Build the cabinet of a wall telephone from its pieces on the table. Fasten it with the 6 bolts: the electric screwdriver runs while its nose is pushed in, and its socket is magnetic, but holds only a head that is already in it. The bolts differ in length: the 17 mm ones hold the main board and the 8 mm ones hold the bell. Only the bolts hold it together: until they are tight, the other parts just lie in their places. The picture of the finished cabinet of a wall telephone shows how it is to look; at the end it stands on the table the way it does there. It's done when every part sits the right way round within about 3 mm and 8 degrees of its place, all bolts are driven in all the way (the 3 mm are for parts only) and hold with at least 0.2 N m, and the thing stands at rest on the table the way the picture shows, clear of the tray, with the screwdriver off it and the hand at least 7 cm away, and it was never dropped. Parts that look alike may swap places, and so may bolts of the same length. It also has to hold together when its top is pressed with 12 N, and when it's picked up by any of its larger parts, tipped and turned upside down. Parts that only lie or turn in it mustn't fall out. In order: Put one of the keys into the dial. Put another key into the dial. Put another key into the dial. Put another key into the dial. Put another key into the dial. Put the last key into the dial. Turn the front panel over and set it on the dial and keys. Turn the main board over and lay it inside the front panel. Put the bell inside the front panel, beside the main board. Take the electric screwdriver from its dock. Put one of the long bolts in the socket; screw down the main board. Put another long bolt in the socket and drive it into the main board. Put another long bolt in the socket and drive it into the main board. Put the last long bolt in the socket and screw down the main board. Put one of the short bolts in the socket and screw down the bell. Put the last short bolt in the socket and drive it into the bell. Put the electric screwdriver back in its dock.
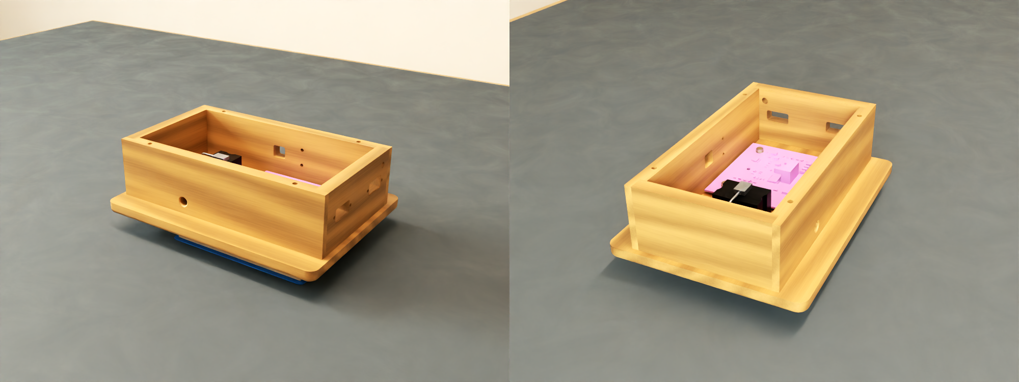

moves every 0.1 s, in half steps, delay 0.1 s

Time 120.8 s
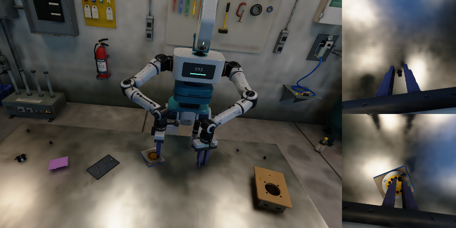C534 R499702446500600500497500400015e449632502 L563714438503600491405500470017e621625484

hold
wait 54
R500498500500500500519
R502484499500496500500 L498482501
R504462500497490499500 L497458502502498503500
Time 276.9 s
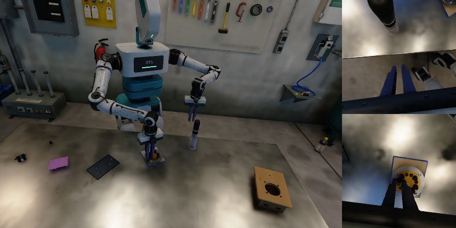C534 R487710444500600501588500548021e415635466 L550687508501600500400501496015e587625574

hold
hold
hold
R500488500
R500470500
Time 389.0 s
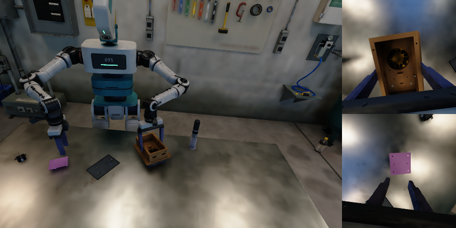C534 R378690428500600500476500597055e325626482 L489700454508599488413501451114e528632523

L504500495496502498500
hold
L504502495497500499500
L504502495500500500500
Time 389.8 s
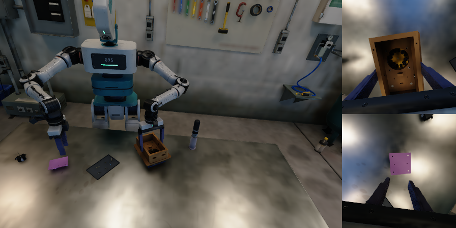C534 R378690428500600500476500597055e325626482 L489700453506599490413500452114e527632523

hold
L502500496499498498500
hold
hold
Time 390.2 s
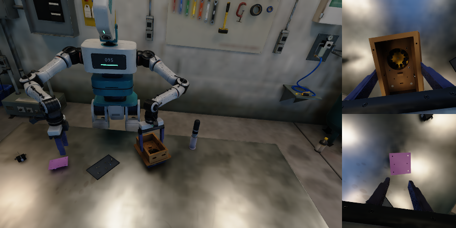C534 R378690428500600500476500597055e325626482 L489700453506599490413501452114e527632523

L503500498
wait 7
L502500496500498500500
L502500496503498501500
L502500496506498501500
L502500496507498503500
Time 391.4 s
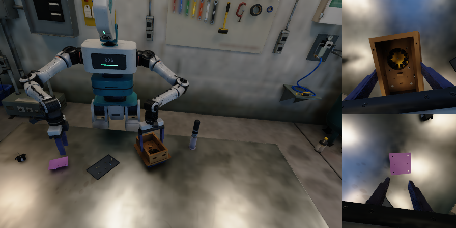C534 R378690428500600500476500597055e325626482 L489700453505600492413501451114e526632522

L502500496504498502500
L502500496504496502500
L502502496
L502502496501500502500
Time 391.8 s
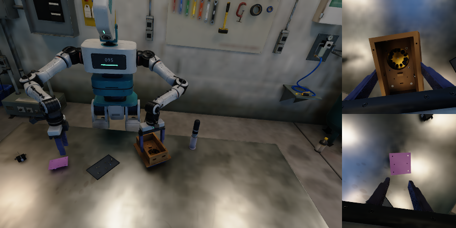C534 R378690428500600500476500597055e325626482 L490701453503600497413501451114e525632520

hold
L502502499
L502502499499500498500
hold
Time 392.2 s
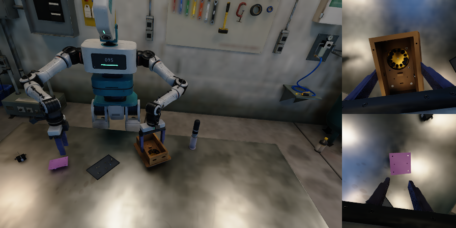C534 R379690428500600500476500597055e325626482 L490701453502600498412501452114e525632520

L502500499500498500500
hold
L502500499500498500500
hold
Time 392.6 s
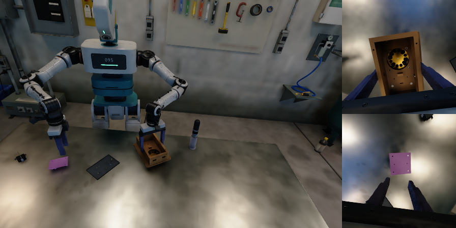C534 R378690428500600500476500597055e325626482 L490701453502600498412501452114e525632520

L502500499502498499500
hold
hold
hold
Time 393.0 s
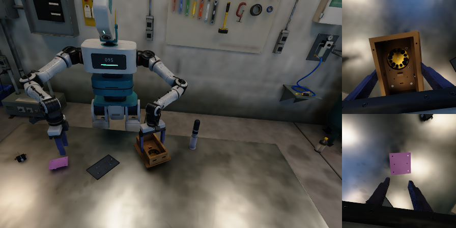C534 R378690428500600500476500597055e325626482 L490701453502600499412501452114e524632520

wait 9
L502500499500498500500
L502502499503498501500
hold
L502502499503500501500
hold
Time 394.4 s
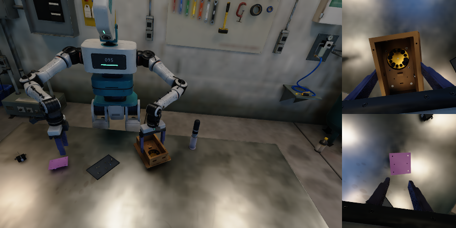C534 R378690428500600500476500597055e325626482 L490702452501600500413501452114e524632519

hold
hold
hold
hold
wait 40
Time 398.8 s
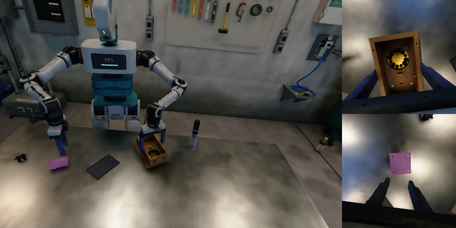C534 R378690428500600500476500597055e325626482 L490702452500600501412501452114e524632519

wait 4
L502498499500498500514
L502498499500498500512
hold
hold
hold
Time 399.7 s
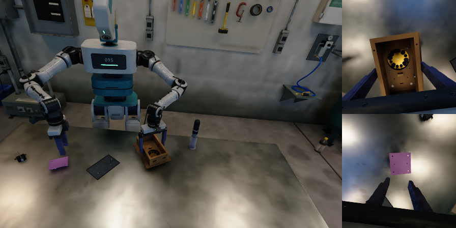C534 R379690428500600500476500597055e325626482 L490702452500600501413501451126e524632519

hold
L501490502
L501470502
L500452500
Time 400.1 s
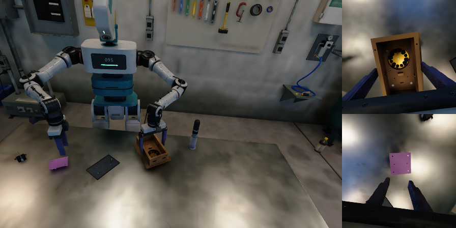C534 R379690428500600500476500597055e325626482 L490699452500600501413501451126e524631519

L499442498
L499444498
L498454501
L498472501
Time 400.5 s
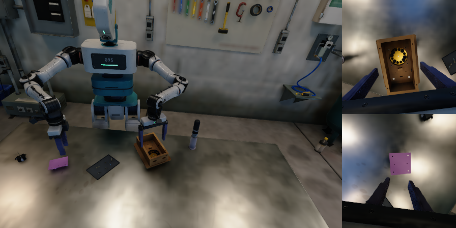C534 R378690428500600500476500597055e325626482 L490687452500600501413501451126e525627518

L500488500
hold
L500500500
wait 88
R500500500500500500540
R498490501500506500540
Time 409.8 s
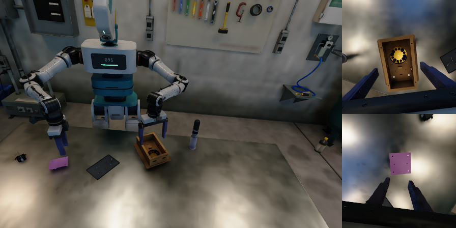C534 R378690428500600500476500597055e325626482 L490686452500600501413501451126e525626518

R496478500499516498540
R493482500497532495540
R487498499494548494540
R483510499494556494500e470506512
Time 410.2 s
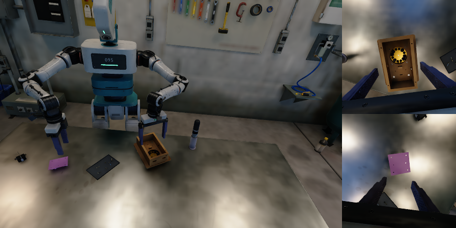C534 R378687428501600499489502599085e323626483 L490686452500600501413501451126e525626518

R484510501495556492500 Le502492499
R483508499495556492500
R483508499496556490500
R483510499496556490500
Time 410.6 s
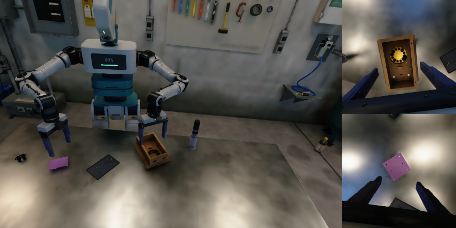C534 R373689428505600492537506593104e315628487 L490685452500600501413501451126e525625518

R482510497496556490500
R481510500495556489500
R480508499495556489500
R482516497497554488500
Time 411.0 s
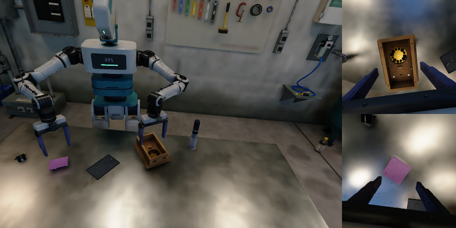C534 R370691428508599486569505573104e311630490 L490686452500600501413501451126e525625518

R485526495498550489500
R491532494497534492500
R497534492498516497500
R500524496
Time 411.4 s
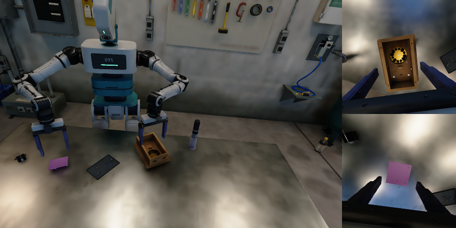C534 R367696427510598481590500544104e307634494 L490686452500600501413501451126e525625518

hold
hold
R500500500
hold
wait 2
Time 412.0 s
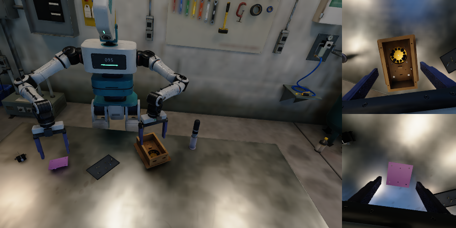C534 R367699426509598481590500543104e308635494 L490686452500600501413501451126e525625518

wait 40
R500502500
R502516496
R503534493
R503540493
R503536493
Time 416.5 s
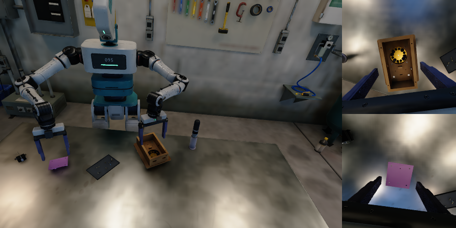C534 R367704425510598481590499543104e310637494 L490686452500600501413501451126e525625518

R502530492
R502528492
R503526493
R501524494
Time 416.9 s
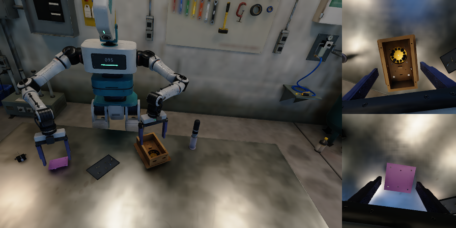C534 R367711424510598481590500543104e312640494 L490686452500600501413501451126e525625518

R502516496
hold
R502502499
R500500500500502500460
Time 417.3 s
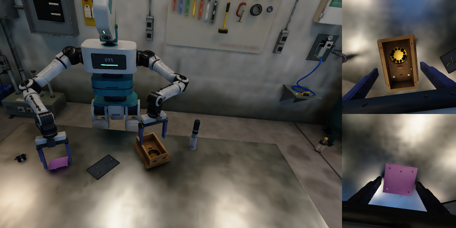C534 R368714423509598481590500543104e313641494 L490686452500600501413501451126e525625518

R500500500500502500460
R500500500500500500460
R500500500500498500460
R500500500500500500490
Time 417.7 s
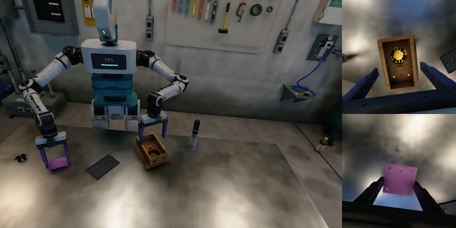C534 R368714423509598481591500542088e313641494 L490686452500600501413501451126e525625518

R500500500500500500490
R500500500500500500490
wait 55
R500496500 L498498501500500500460
R501476502e493486497 L491486501498502508460
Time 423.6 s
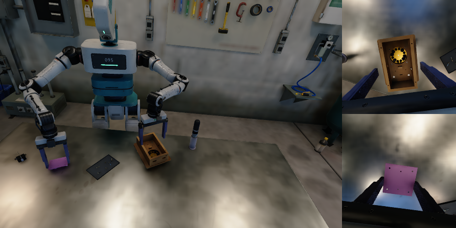C534 R368714423509598481591500542088e313641494 L490686452500600501413501451126e525625518

R506454506501502497500 L481472500499502520460
R527438516505506485500 L469476503500504538460
R551434527510512467500 L457488504500506552460
R573444536514518455500 L453494504497506559460
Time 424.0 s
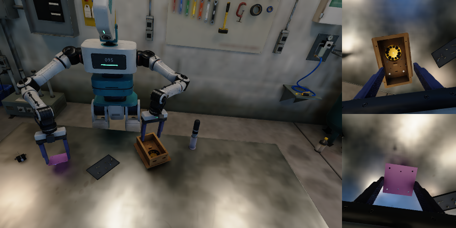C534 R370705424514597481591495540088e311638493 L486681453485599501413487453086e527625520

R587460544516520447500 L452492507497504559460
R597464547518522443500e481522526 L452490507498504560460
R600460548520520442500 L454488506497506562477
R600456545521518444500 L456486505496504560500
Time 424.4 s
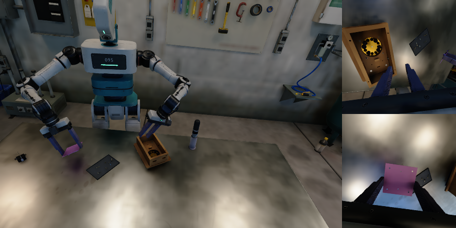C534 R391693435551585488585452521088e306642499 L474679454439579501428445457027e530635528

R600456545524518444500 L457484504496504560500
R600454548527516445500 L458482505496504560500
R597454547528512444500 L459478507496504560500
R592452548531508445500 L461478506496502560500
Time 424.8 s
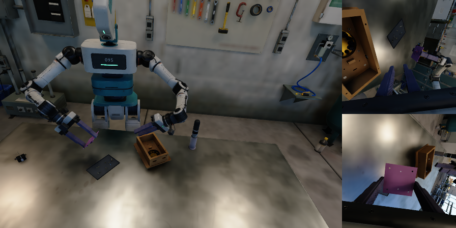C534 R410685443577563492563423502088e307649504 L466676455413549502454420461027e527643530

R587452547532506446500 L460478504494502558500
R580456544531506449500 L456480505495502555500e457546492
R572462539529504456500 L453484504496502550500
R556468528522504464500 L456490505497502533500
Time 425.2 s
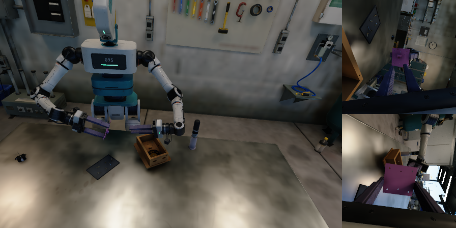C534 R432674455597524498523406476088e316664511 L456671456400502502497407465027e516656528

R541472519516504473500e528530518 L462492503
R522484512509502485500 L475496502499500503500
hold
hold
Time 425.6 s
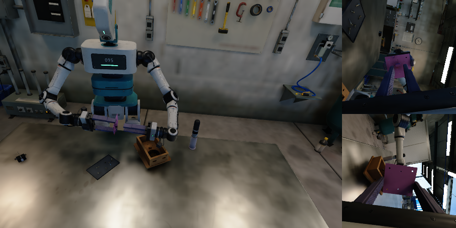C534 R439669458600508498507406466088e320669514 L449670457400492503507406466027e513659529

hold
hold
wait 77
L497500502
L484500505501500502500
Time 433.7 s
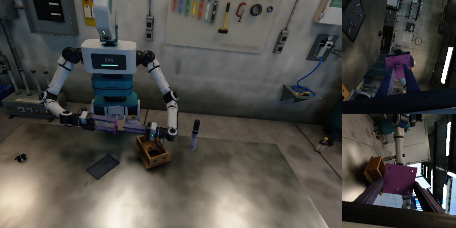C534 R439669458600508498507406466088e320669514 L449670457400492503507406466027e513659529

L473500506500500504500
L467498504
L468496502
L472496501
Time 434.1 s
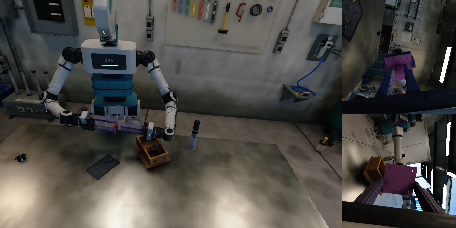C534 R439669458600508498507406466088e320669514 L443670458401490503508407465027e511661530

L477496501
L486498500
L494500499
hold
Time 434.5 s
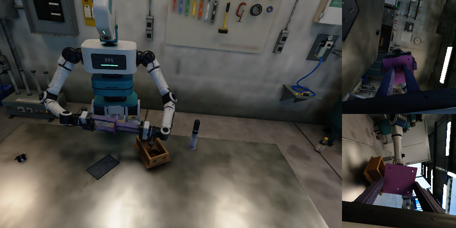C534 R439669458600508498507406466088e320669514 L439669458401490503508407465027e511662530

L500498500500500500473
hold
hold
hold
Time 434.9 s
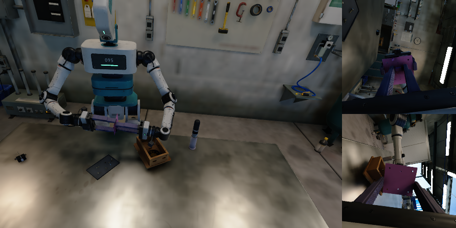C534 R439669458600508498507406466088e320669514 L439669458401490503508407465027e511662530

hold
hold
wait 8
R500502504
R500502504500498500514
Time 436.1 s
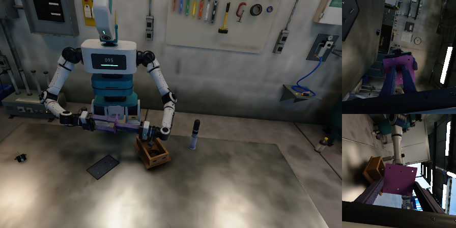C534 R439669458600508498507406466088e320669514 L439669458401490503508407465017e511662530

R500502504500498500512
hold
hold
hold
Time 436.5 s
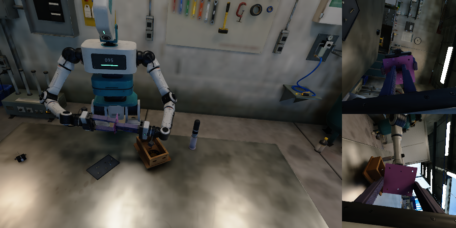C534 R439669458600508498507406466089e320669514 L439669458401490503508407465017e511662531

hold
R493498500
R480496499
R467496500
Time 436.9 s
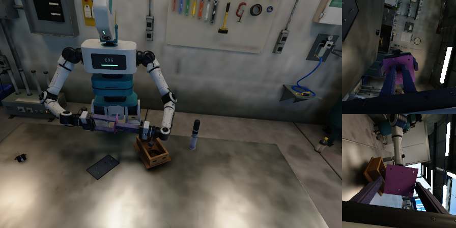C534 R439669459600508499507406466100e320669514 L439669458401490503508407465017e511662530

R461496501
R463496502
R469496501
R478498500
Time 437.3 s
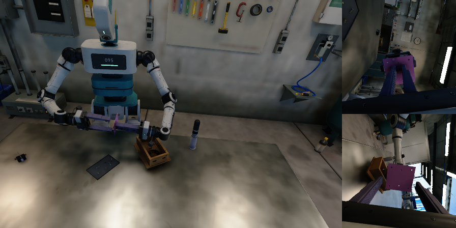C534 R431668459600508499507406466100e314668517 L439669458401490503508407465017e511662530

R490498499
hold
hold
hold
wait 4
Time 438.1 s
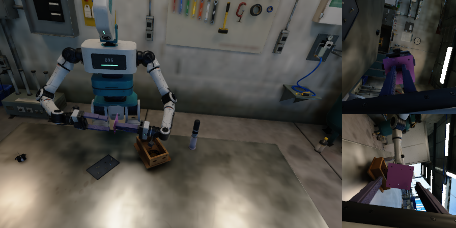C534 R428668459600508499507406466100e313667518 L439669458401490503508407465017e511662530

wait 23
R497500499 L502502499499500498500
R479500497499500503500 L511506498490502488500
R454502491496498509500 L521510496479504475500
R432508479490494521500 L530514495472504468500
R420512468483492532500 L535518495468506466500
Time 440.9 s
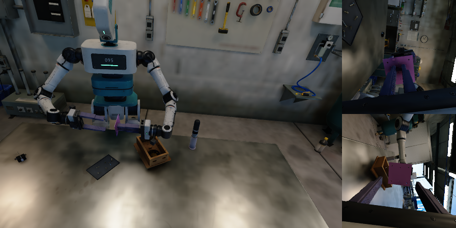C534 R421668458599513500512406468100e310665518 L442670457400503505496403475017e513659529

R411514464480490536500 L536518493469506463500e530460491
R406516465480488539500 L535514492469508463500
R408516464480490539500 L537512491470510464500
R411514464480490539500 L537514491470510464500
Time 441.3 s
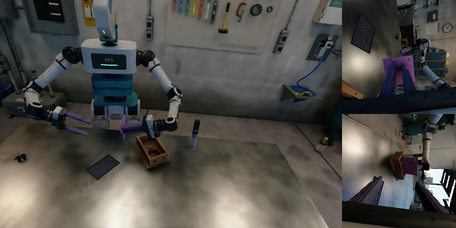C534 R399672449590544503543411486100e300650512 L451674455406534507466406503017e520649526

R409514466480488539500 L537514491470512464500
R408516464480488539500e485450476 L540514491472514463500
R404516462483486540500 L541512490474516462500
R400516459485484540500 L540512489475518464500
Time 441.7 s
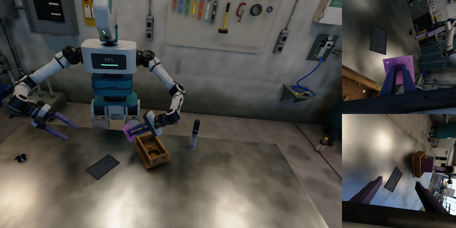C534 R381675442576565502565424501100e297643508 L458677454418557506446419524017e522644525

R402514458487482539500 L540512489475520464500
R403512460487482539500 L541514490477522465500
R403510463487480539500 L544512491481524462500
R404510464490480540500 L544510491482526464500
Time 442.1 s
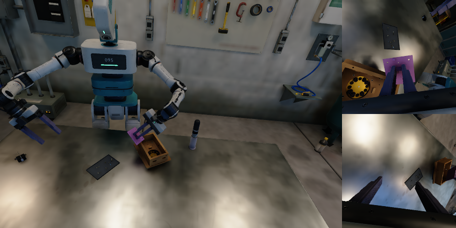C534 R356678433550587504585451520100e299633501 L469680451440580505432446550017e523637521

R402510465493478540500 L542510492484526463500
R399510465493478540500 L542510495486526464500
R400510462490478540500 L542510492486528464500e498470485
R401510461490478540500 L543508489486530464500
